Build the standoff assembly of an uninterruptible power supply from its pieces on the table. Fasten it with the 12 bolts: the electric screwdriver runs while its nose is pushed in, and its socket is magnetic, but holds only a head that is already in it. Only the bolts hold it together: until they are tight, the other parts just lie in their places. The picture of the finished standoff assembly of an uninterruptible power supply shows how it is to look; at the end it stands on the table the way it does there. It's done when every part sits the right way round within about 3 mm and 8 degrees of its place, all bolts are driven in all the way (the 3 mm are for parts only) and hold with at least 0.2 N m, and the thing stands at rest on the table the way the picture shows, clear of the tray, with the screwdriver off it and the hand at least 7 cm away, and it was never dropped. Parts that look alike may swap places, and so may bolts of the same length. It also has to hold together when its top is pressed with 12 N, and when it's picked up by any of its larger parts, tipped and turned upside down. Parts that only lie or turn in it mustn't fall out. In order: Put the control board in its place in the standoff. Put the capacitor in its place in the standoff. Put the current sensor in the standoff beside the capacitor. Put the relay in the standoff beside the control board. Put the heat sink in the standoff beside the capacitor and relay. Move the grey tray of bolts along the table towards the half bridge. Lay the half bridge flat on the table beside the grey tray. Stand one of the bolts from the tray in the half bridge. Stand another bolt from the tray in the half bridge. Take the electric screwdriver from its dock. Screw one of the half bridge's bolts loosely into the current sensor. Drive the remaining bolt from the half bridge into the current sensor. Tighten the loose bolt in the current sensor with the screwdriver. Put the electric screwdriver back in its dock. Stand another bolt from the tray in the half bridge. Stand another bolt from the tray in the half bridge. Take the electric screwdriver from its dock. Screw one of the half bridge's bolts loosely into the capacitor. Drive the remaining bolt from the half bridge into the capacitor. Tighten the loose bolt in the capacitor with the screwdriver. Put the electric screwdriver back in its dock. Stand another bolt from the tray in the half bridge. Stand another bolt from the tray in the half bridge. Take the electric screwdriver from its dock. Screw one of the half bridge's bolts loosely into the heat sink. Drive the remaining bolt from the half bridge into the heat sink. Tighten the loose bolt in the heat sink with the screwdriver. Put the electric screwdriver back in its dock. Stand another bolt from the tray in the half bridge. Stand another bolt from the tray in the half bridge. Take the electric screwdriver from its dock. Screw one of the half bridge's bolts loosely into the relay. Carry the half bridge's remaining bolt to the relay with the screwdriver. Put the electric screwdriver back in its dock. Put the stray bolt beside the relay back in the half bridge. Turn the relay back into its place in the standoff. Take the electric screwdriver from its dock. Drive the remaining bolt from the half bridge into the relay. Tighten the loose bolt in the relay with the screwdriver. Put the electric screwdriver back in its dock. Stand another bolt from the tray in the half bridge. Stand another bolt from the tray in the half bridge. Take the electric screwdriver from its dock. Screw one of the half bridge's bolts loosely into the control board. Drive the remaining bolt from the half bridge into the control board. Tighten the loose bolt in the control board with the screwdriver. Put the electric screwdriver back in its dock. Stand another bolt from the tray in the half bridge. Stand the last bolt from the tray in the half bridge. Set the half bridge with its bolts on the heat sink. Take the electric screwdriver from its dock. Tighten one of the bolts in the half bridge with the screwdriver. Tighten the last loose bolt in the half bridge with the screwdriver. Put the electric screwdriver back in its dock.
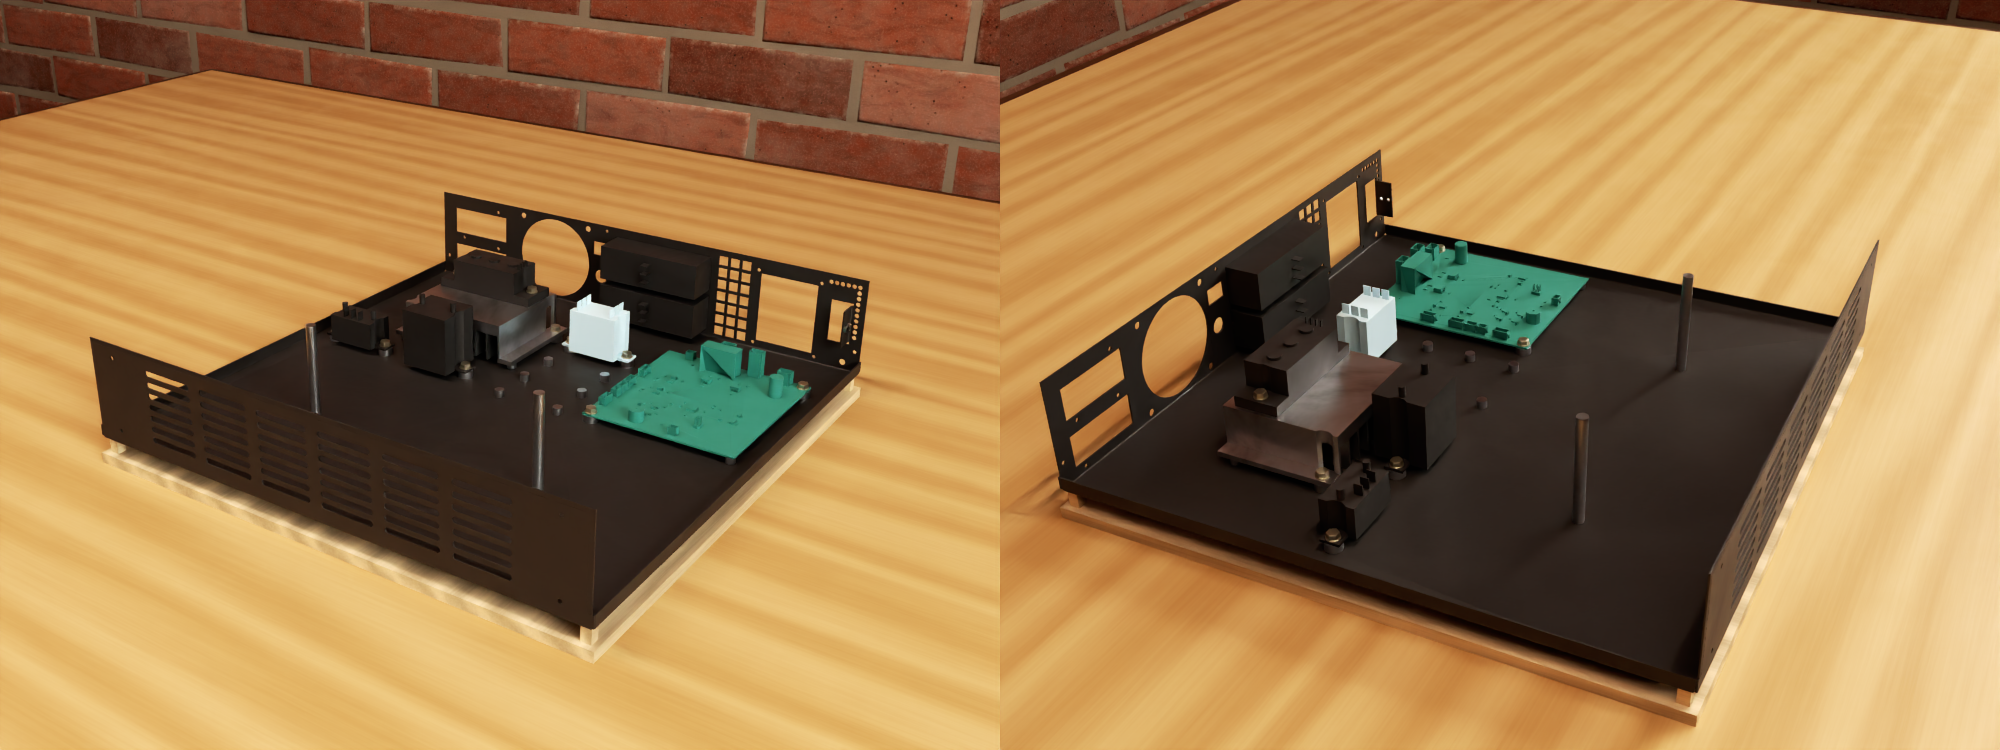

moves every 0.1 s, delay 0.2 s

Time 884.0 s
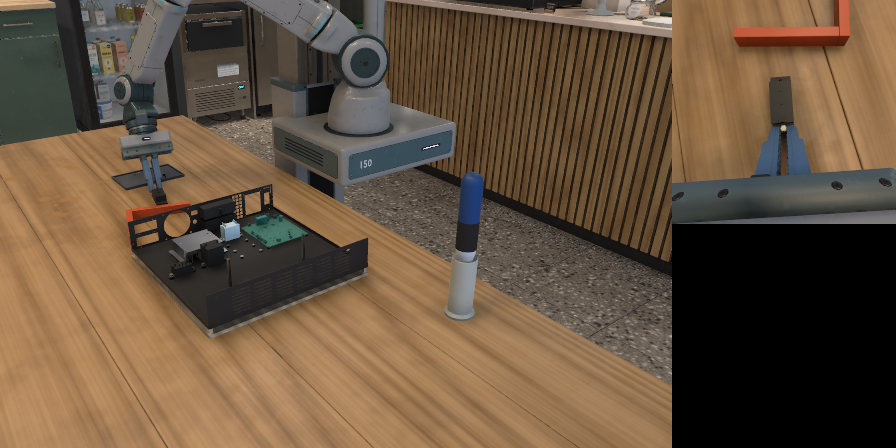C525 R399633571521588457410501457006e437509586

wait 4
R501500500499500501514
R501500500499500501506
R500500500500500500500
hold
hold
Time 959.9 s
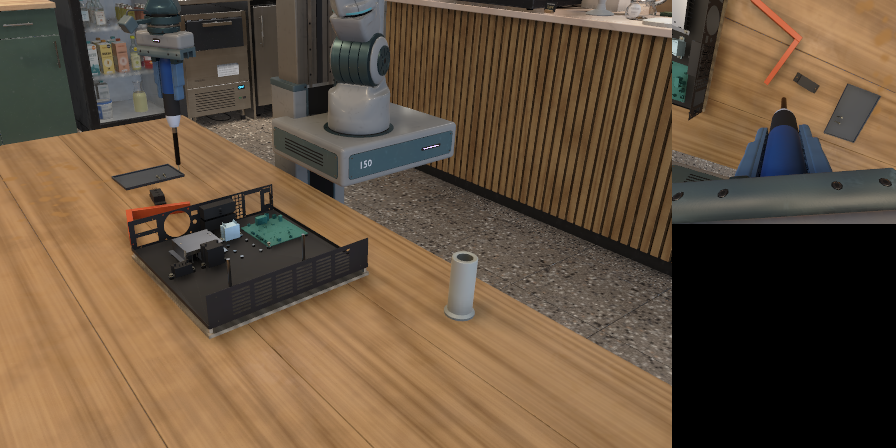C525 R417576560499600500412499547032e496473571

R551499474500470500500
R551499473500470499500
R551500472500470499500
R552500472500469499500
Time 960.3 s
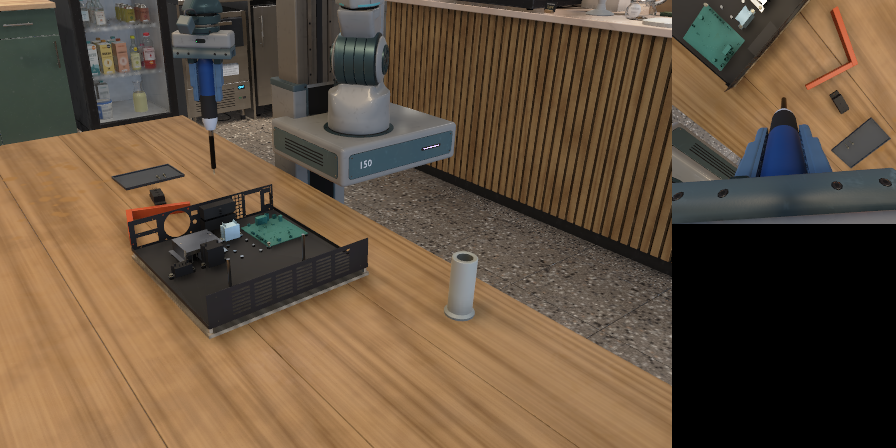C525 R440574548499600500400499502032e506468584

R551500473499470500500
R545502476499473500500
R537505480500478499500
R525510487500486499500
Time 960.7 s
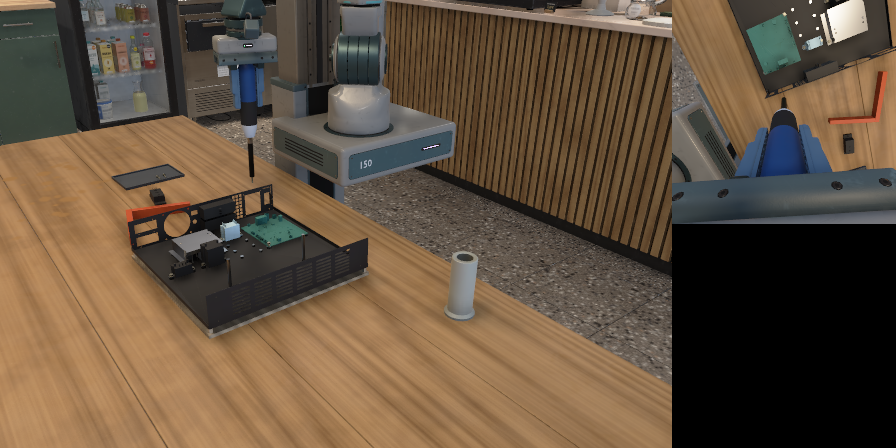C525 R461575536499600499409499459032e510467592

R512516493500493499500
R504516499
R500513500500500500500
R499507500
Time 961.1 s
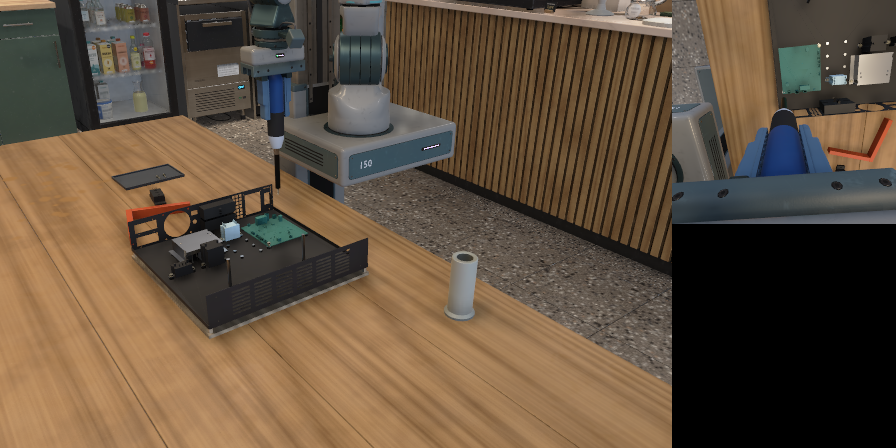C525 R473579530500600499420499440032e511467590

hold
hold
R500499500
hold
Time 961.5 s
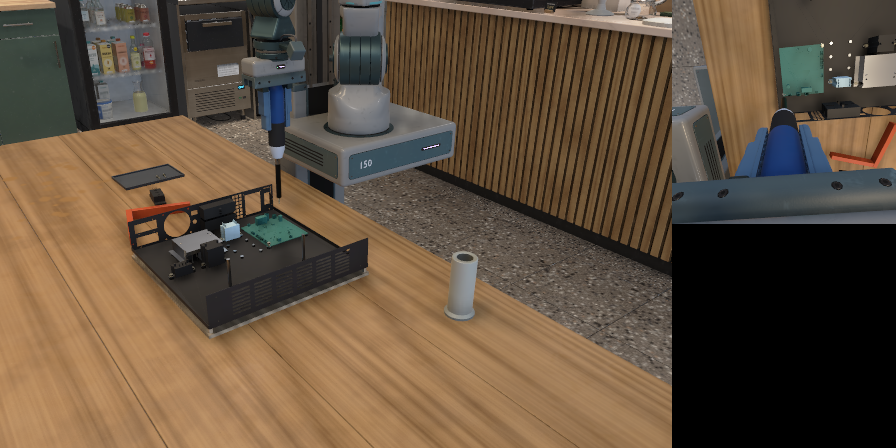C525 R473583530500600499420499440032e511468587

hold
hold
hold
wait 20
R500500500
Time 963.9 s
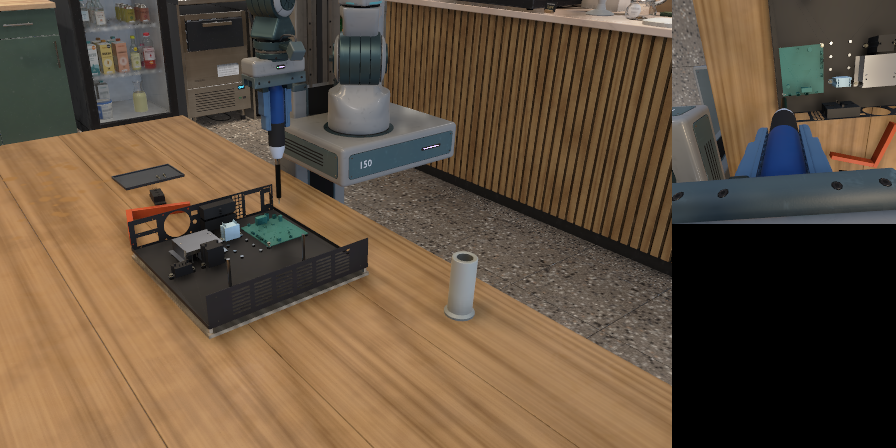C525 R473583530500600499420499440032e511468587

R499505499
R498509499
R499511499
R499511500
R500509500
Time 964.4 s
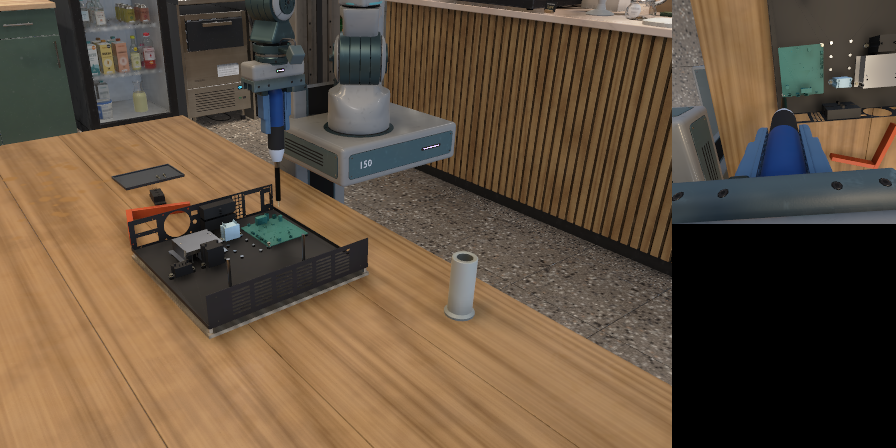C525 R472585530500600499420499440032e511468584

R500506500
R500503500
R500502501
R500502500
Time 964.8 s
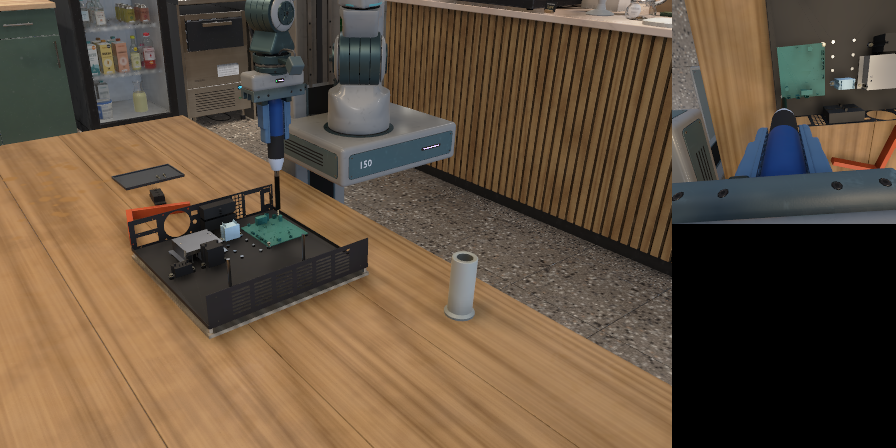C525 R472589530500600499420499440032e510469580

hold
R500500500
hold
hold
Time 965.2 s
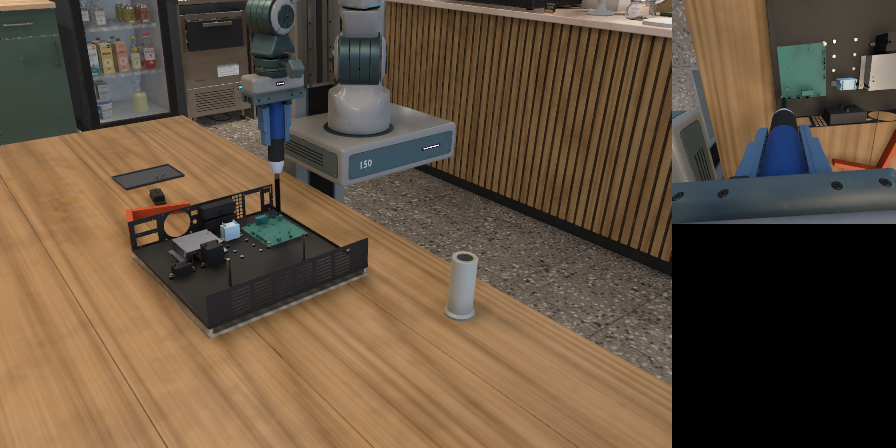C525 R472590530500600499420499440032e510469579

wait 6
R500498500
R501498500
R501499500
hold
R500500500
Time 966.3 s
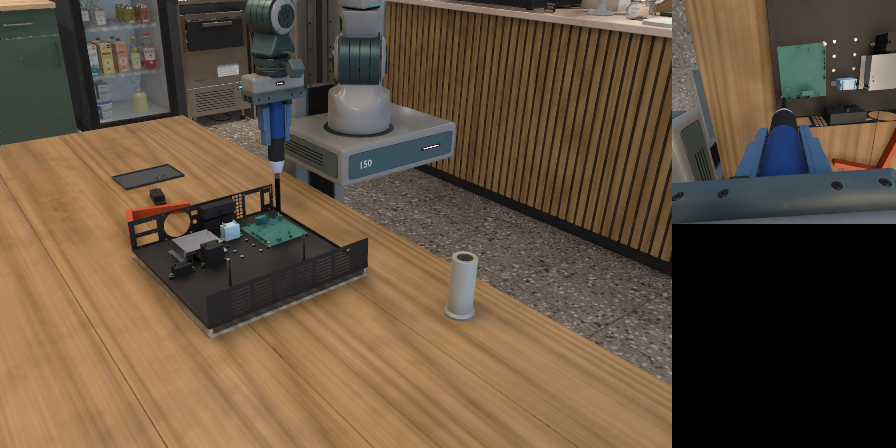C525 R472590530500600499420499440032e510469579

R500500500
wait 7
R500500500
R500501500
R500502500
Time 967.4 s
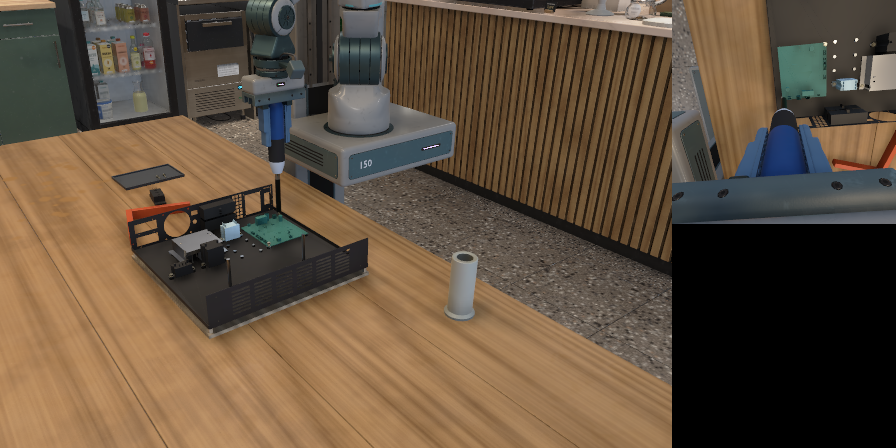C525 R472591530500600499420499440032e510469579

R500502500
hold
R501501500
hold
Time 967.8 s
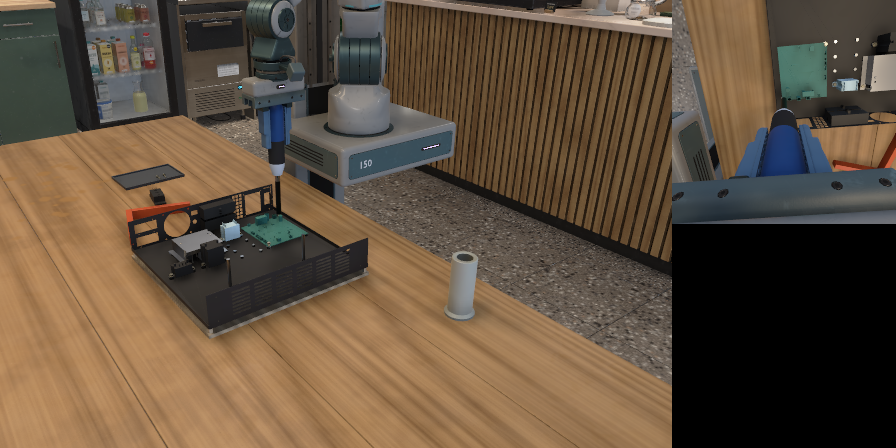C525 R472592530500600499420499440032e510469578

hold
hold
hold
hold
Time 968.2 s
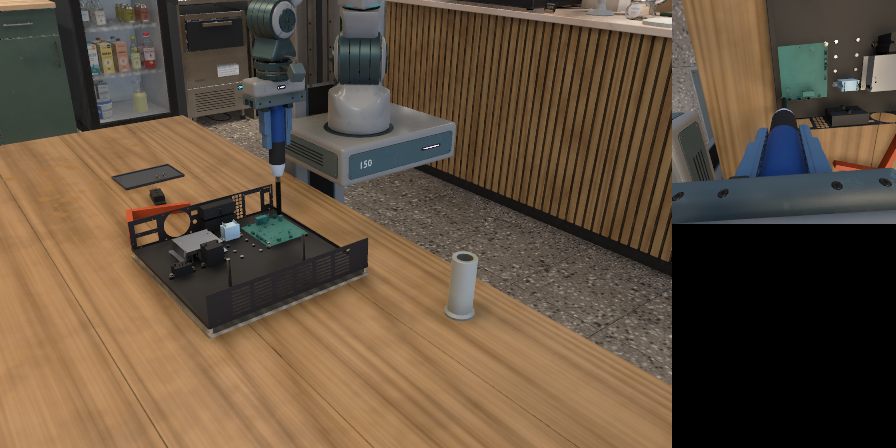C525 R473592530500600499420499440032e510469578

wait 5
R500499500
R500498500
hold
R500497500
R501498500
R501500500
R500502500
hold
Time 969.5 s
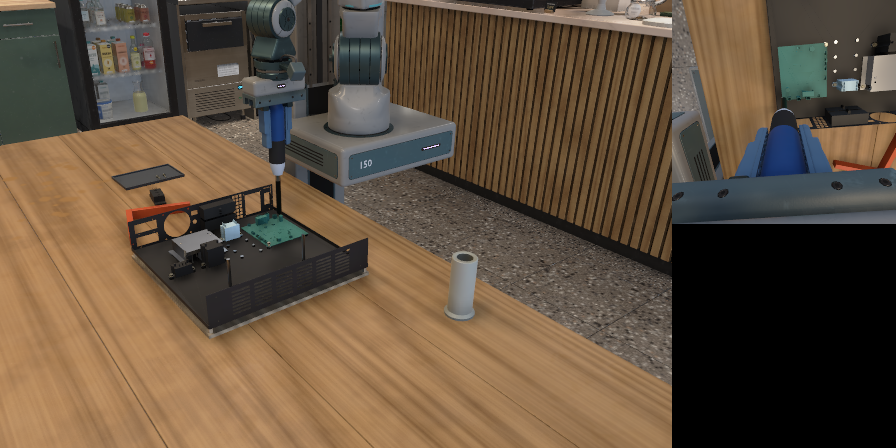C525 R473592530500600499420499440032e510469578

R500500500
R500500500
hold
hold
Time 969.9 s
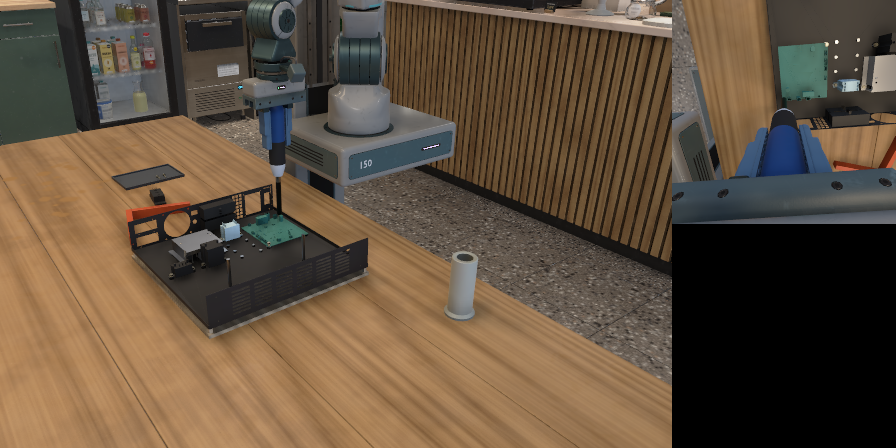C525 R473592530500600499420500440032e510469578

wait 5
R500501500
R500502500
R500503500
R500504500
R500504500
hold
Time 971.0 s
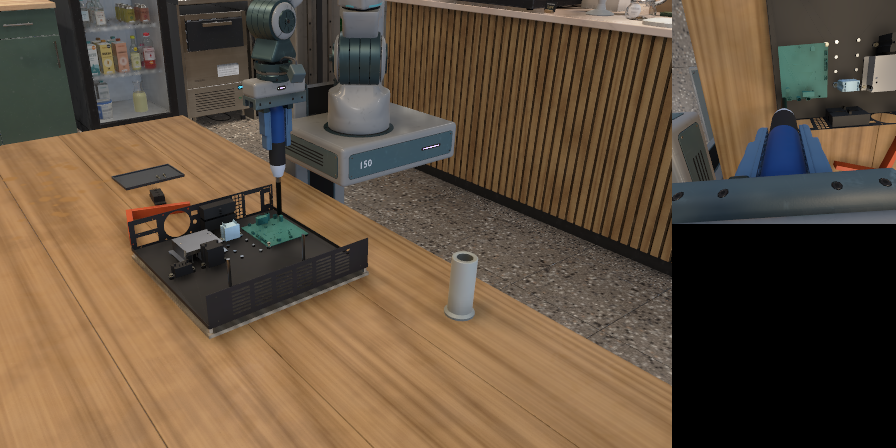C525 R473593530500600499420499440032e510469577

R500503500
hold
R500503500
hold
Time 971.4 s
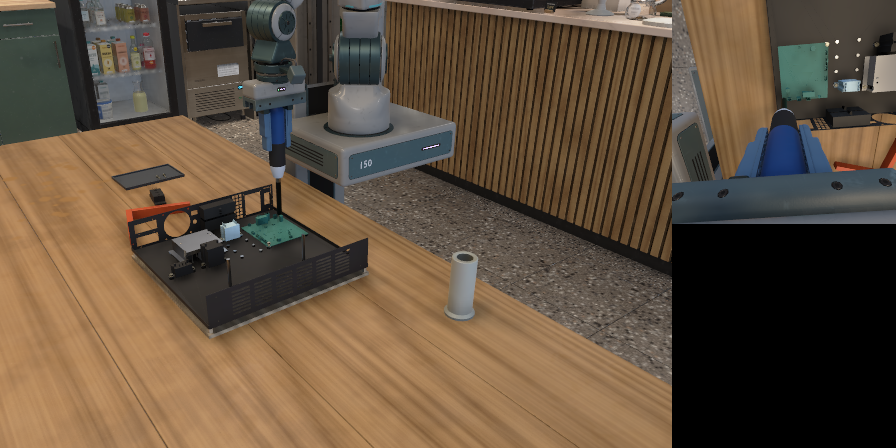C525 R473593530500600499420499440032e510469577

R499503500
hold
R500503500
R500503500
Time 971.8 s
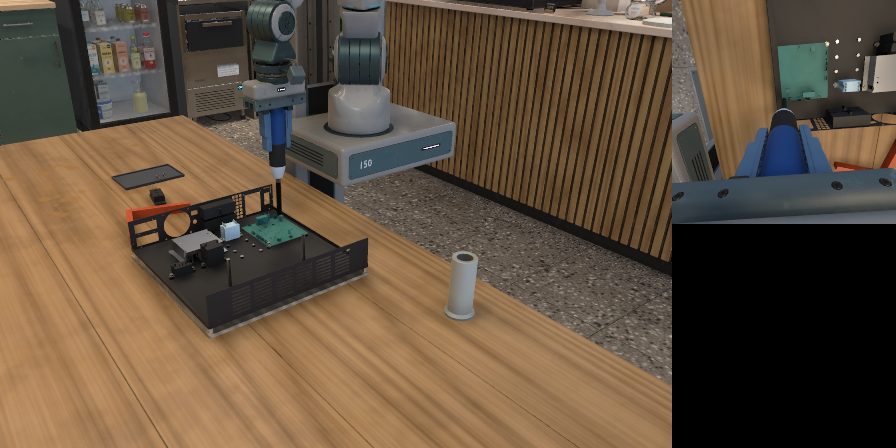C525 R473593530500600499420500440032e510469576

hold
R500503500
hold
hold
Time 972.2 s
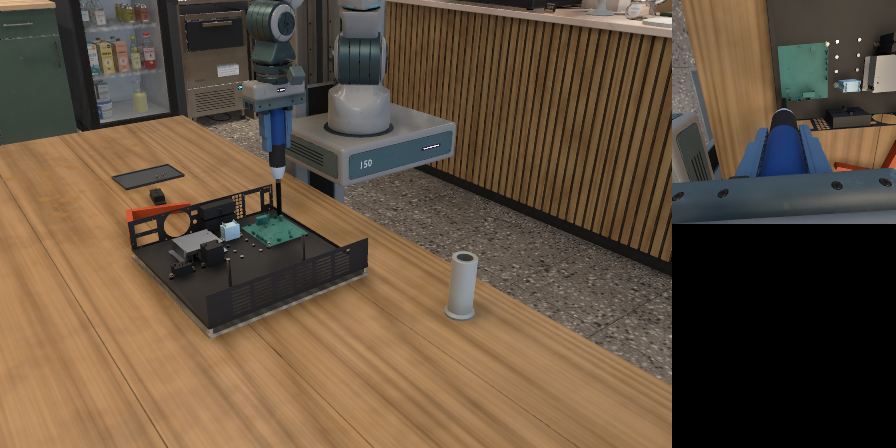C525 R473593530500600499420500440032e510469576

R500503500
hold
R501503500
hold
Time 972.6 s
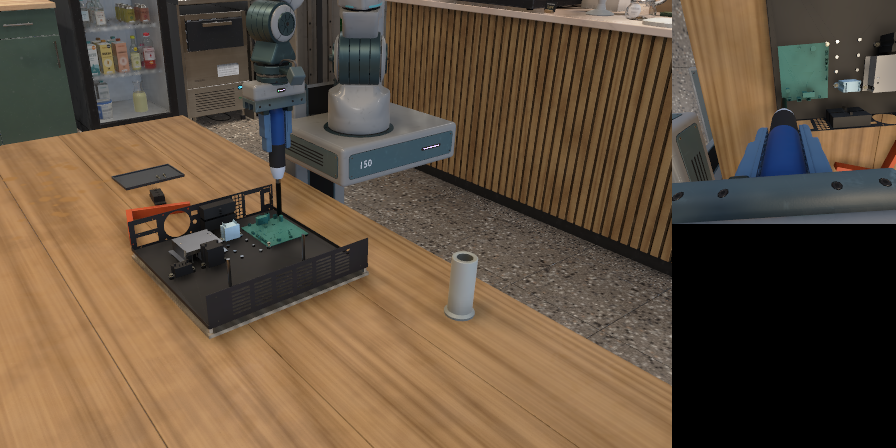C525 R473594530500600499420500440032e510470576

R501503500
R500503500
hold
hold
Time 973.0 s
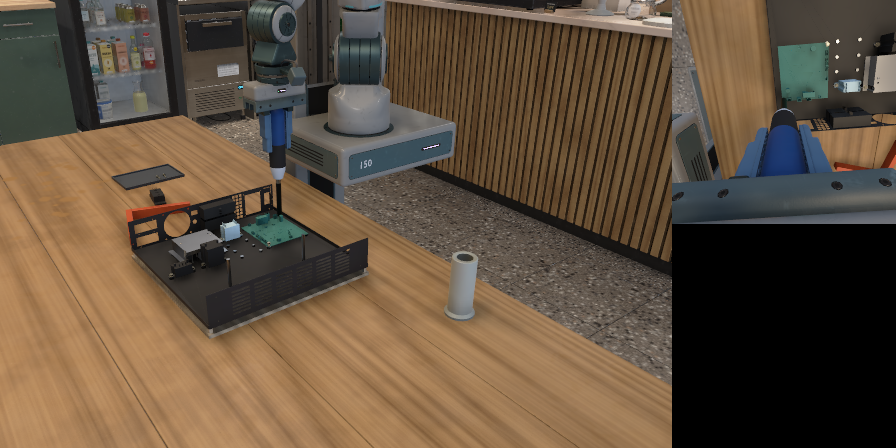C525 R473594530500600499420499440032e510470576

R500503501
hold
hold
R500503500
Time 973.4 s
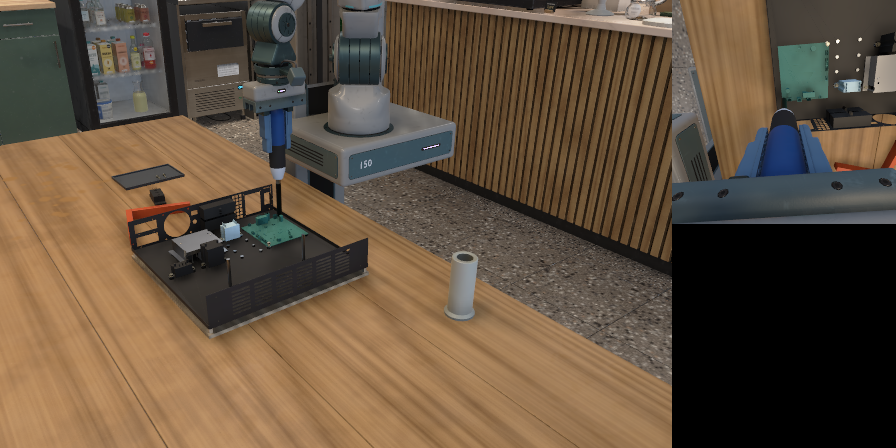C525 R473594530500600499420499440032e510470576

hold
R500504500
hold
hold
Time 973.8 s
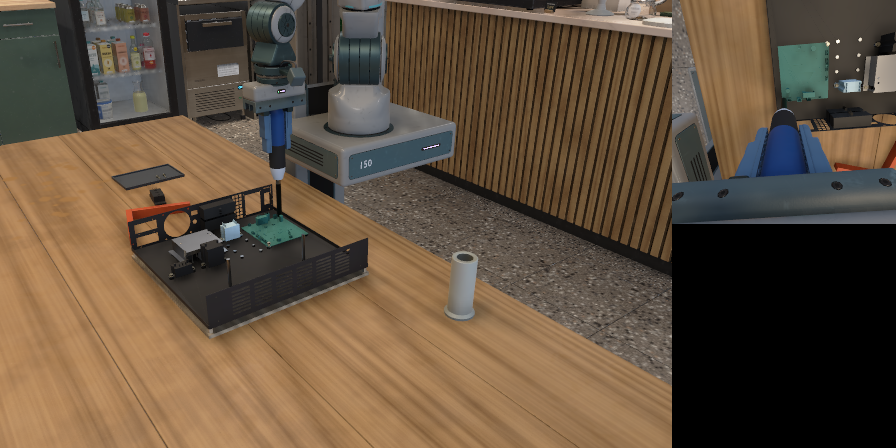C525 R473594530500600499420499440032e510470576

hold
hold
hold
hold
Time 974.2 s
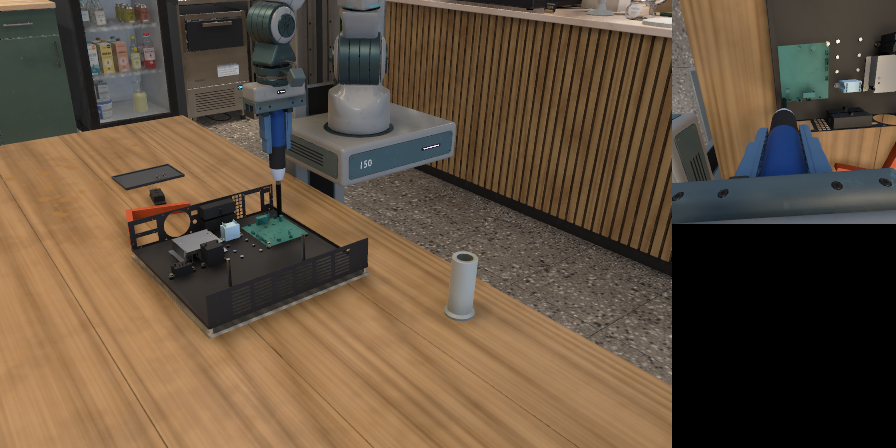C525 R473594530500600499420499440032e510470576

hold
hold
hold
hold
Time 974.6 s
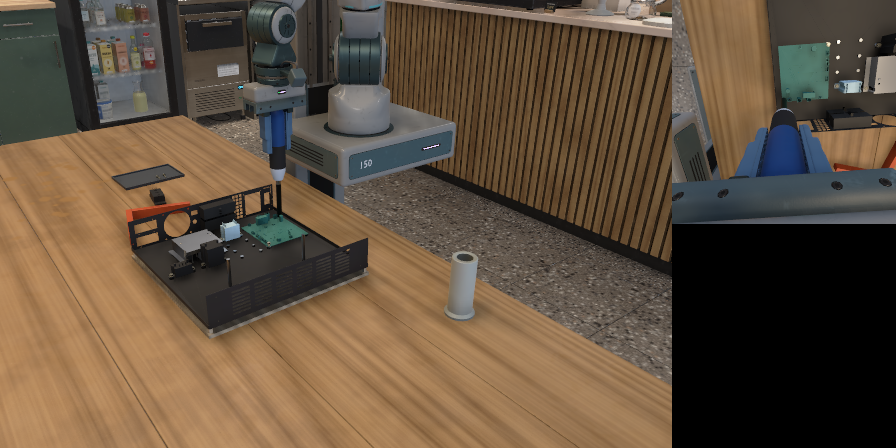C525 R473594530500600499421499439032e510470576

hold
hold
hold
R500500500
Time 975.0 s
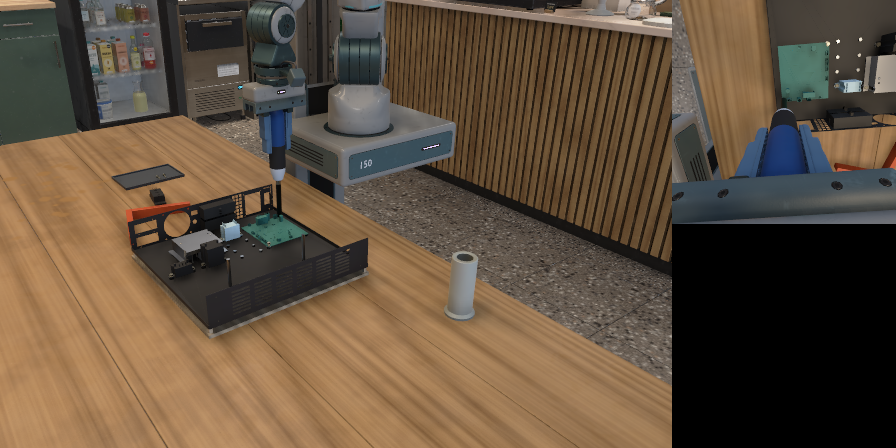C525 R473594530500600499420499440032e510470576

R500497501
R500490501
R501481501
R501471501
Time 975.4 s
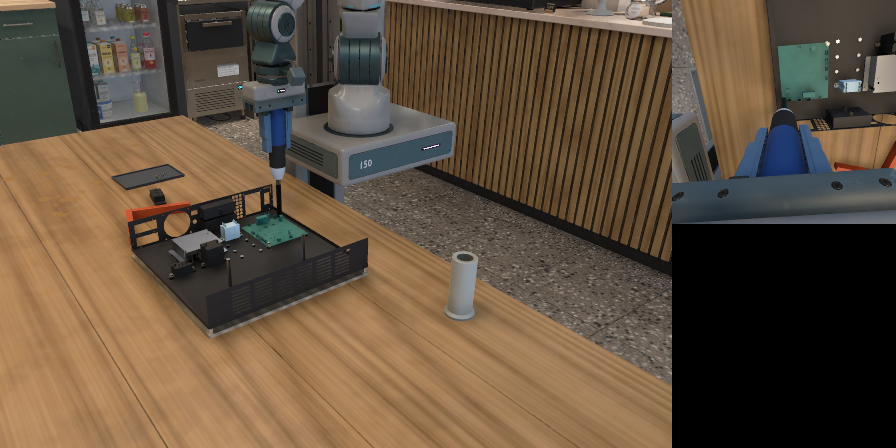C525 R473593530500600499420499440032e510469576

R501469500
R500471495
R499474486
R497480475
